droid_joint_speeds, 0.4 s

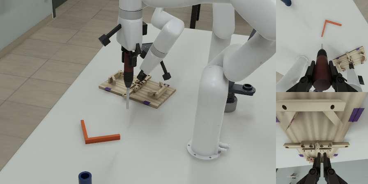R joints 4 11 51 136 -56 42 -65, 375 1 94, 44 -12 -89, 30 96 1, 6. L joints -1 -37 0 132 0 85 42, 353 336 336, 1 -1 -100, 69 -72 1, 34. Camera 65 1464 896, 19 -84 -51, -97 -24 4

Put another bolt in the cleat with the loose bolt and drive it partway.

[0.07, 0.13, -0.07, -0.01, -0.18, 0.01, 0.16, 1.00, 0.00, 0.00, 0.00, 0.00, 0.00, 0.00, 0.00, 1.00]
